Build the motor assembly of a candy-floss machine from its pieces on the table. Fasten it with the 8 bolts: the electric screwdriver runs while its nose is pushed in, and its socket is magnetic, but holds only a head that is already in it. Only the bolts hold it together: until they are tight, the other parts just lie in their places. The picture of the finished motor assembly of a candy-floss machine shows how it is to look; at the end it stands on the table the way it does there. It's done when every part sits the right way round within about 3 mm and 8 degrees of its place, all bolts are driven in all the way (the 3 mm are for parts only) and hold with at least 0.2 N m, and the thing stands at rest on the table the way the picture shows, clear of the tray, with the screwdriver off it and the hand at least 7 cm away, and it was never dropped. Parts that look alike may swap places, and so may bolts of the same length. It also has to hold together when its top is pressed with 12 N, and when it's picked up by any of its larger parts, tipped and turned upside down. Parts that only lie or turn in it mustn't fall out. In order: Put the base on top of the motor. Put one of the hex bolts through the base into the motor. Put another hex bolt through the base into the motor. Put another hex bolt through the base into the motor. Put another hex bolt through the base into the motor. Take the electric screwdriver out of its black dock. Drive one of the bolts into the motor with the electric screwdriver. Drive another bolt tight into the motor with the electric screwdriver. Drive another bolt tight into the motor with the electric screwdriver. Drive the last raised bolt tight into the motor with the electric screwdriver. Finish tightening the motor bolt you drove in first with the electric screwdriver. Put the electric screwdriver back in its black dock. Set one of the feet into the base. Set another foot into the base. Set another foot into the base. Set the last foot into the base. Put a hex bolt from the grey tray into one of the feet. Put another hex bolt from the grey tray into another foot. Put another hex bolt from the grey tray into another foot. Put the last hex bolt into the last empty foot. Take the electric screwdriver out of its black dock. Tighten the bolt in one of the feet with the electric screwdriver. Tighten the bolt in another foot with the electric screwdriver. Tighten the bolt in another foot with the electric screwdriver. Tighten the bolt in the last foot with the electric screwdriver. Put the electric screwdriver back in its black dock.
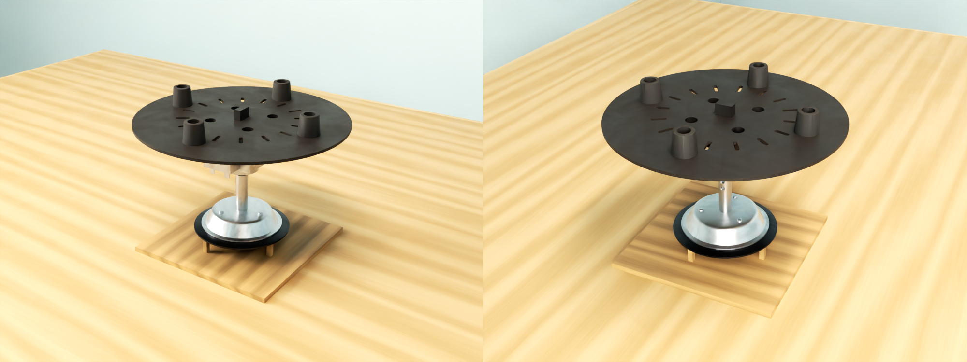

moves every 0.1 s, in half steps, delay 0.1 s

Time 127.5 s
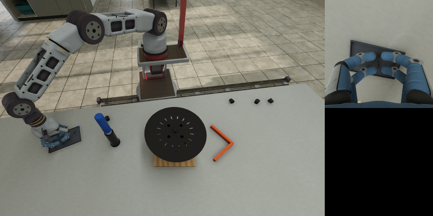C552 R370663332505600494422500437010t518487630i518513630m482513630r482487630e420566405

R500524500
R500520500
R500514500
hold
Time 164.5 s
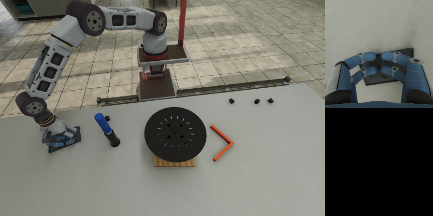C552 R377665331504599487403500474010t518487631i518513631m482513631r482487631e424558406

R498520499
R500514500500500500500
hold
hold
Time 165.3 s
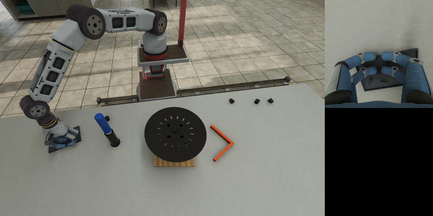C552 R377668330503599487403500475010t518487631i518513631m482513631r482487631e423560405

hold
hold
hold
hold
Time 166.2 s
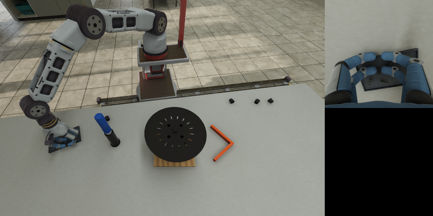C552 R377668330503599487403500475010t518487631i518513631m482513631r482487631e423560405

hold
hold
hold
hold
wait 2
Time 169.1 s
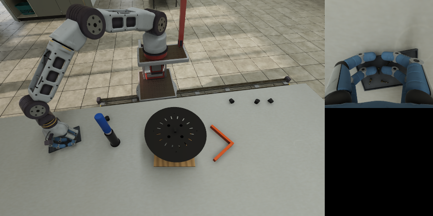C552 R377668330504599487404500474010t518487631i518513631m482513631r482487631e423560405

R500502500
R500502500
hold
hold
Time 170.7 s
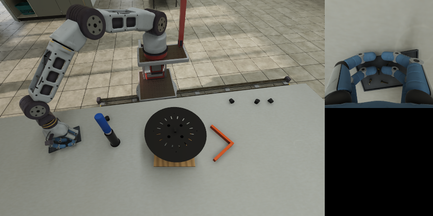C552 R377668330504599487404500473010t518487631i518513631m482513631r482487631e423560405

hold
hold
hold
hold
hold
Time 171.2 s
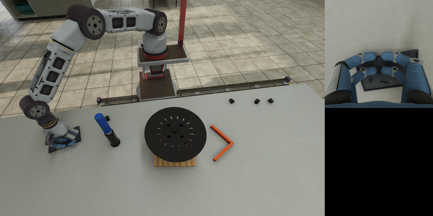C552 R377668330504599487404500473010t518487631i518513631m482513631r482487631e423560405

hold
hold
hold
hold
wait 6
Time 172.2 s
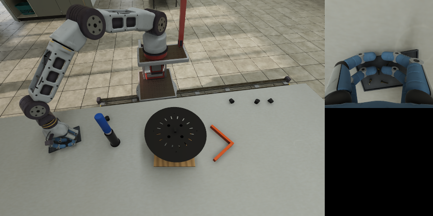C552 R377668330504599487404500473010t518487631i518513631m482513631r482487631e423560405

hold
hold
hold
hold
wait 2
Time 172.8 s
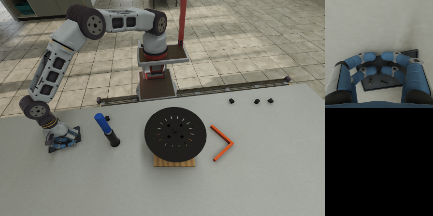C552 R377668330504599487404500473010t518487631i518513631m482513631r482487631e423560405

Rt500501500m500499500
Ri500499500r500501500
R500502500t500503499i500496498m500496498r500504498
Rm500496498
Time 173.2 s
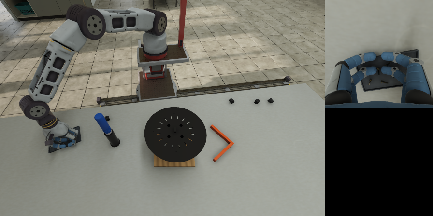C552 R377668330504599487404500473009t518488631i518513631m482512631r482487631e423560405

R500502500i500496498m500496498r500504498
Rt500502499i500497499
Rm500498499
Rr500502500
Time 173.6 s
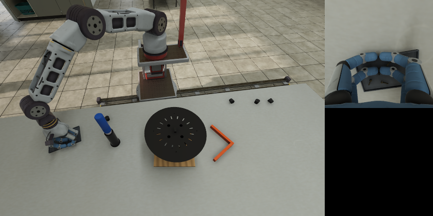C552 R377668330504599487404500473002t518491629i518508629m482509629r482490629e423560405

Rt500501500i500499500m500497500r500503500
Rt500501500i500499500
Rm500497499r500503499
hold
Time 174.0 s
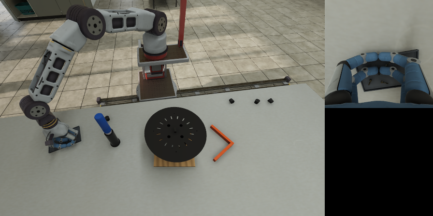C552 R377668330504599487404500473000t518492629i518507628m482509630r482491630e423560405

hold
R500500500
R500496500
R500492500
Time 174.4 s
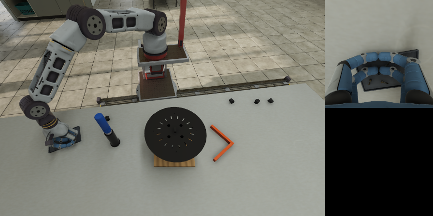C552 R377668330504599487404500473000t518492629i518507628m482509630r482491630e423560405

R500486500
R500488500
hold
hold
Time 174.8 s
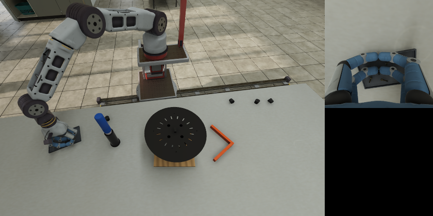C552 R377666330504599487404500473000t518492629i518507628m482509630r482491630e424559406

hold
hold
hold
hold
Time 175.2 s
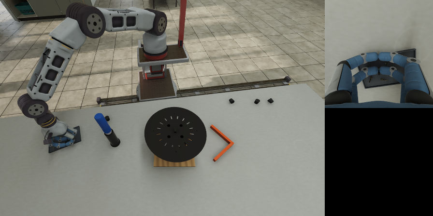C552 R377666330504599487404500473000t518492629i518507628m482509630r482491630e424559406

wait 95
R499486502
R502468505
R506446510
R513434514
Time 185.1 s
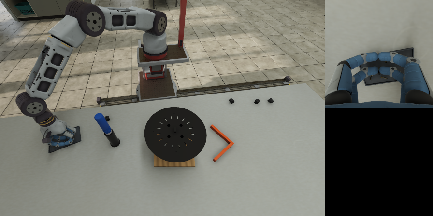C552 R377661331504599487404500473000t518492629i518507628m482509630r482491630e425553407

R521418519
R530412524
R541408525499494493500
R551410524499488486500
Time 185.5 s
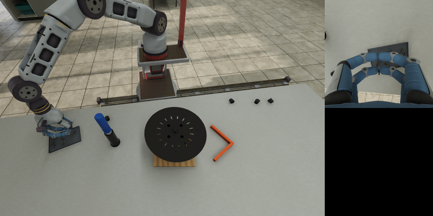C552 R382643335504599486404500473000t518492629i518507628m482509630r482491630e430537414

R559416522498482483500
R566424521496478479500
R574434519495478476500
R582440518493480475500
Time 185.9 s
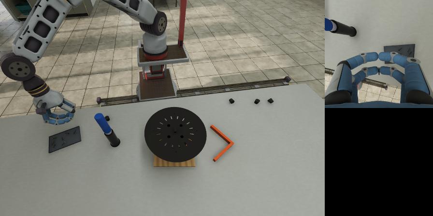C552 R396626340519597485409511460000t518492629i518507628m482509630r482491630e436525421

R589450513493480475500
R591456510492478477500
R595464507490480476500
R596470505489482478500
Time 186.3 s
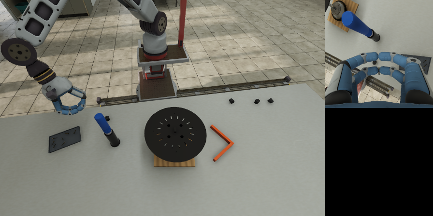C552 R416615343537592484419523446000t518492629i518507628m482509630r482491630e442517425

R599476503489482478500
R603478500487482479500
R601482499487484479500
R601484495487484479500
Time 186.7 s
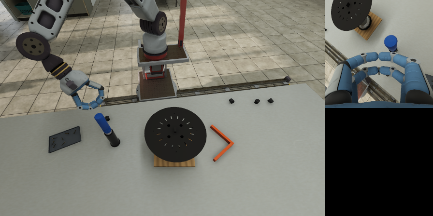C552 R438609344552583482431529434000t518492629i518507628m482509630r482491630e449512428

R602490493484484480500
R604494494482486479500
R602498493482486479500
R602498491481488480500
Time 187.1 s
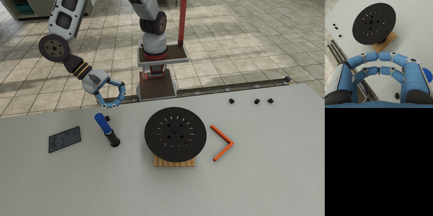C552 R461607343566572479443530423000t518492629i518507628m482509630r482491630e455510427

R601502488479488479500
R602508486478490478500
R598516484475492479500
R592518483472492480500
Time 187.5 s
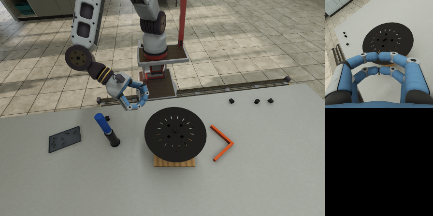C552 R484607340578558475454525415000t518492629i518507628m482509630r482491630e461511424

R580522476471494479500
R571520471469496478500
R552520469471498482500
R532518472474500485500
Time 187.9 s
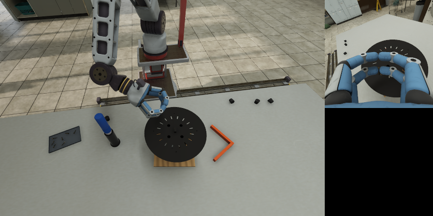C552 R501611335586539468461512409000t518492629i518507628m482509630r482491630e464518415

R514514476476502489500
R505512480482502492500
R500506488490502494500
R500502496
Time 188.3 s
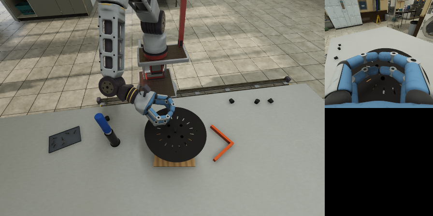C552 R504614329588527462461500408000t518492629i518507628m482509630r482491630e463523410

hold
hold
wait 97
R498502499
R499512497501500503500
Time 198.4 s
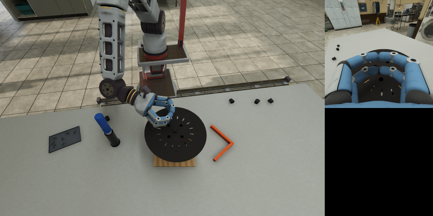C552 R504614329589526462460500408000t518492629i518507628m482509630r482491630e463523410

R499522493
R499528493501500503500
R498530495
R498526499
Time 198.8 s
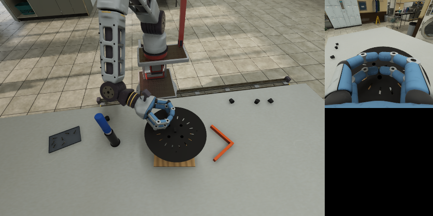C552 R504619328588528462460500408000t518492629i518507628m482509630r482491630e462526407

R497520501
R495514502
R496512500
R496506503
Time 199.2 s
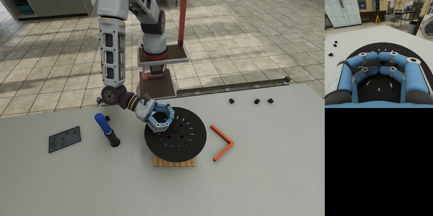C552 R503623328588528462460500408000t518492629i518507628m482509630r482491630e462529405

R495502504
hold
R497500501
hold
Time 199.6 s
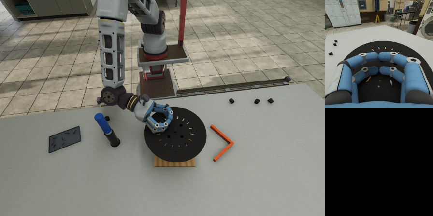C552 R502624329588528462460500408000t518492629i518507628m482509630r482491630e461529405

hold
hold
hold
hold
hold
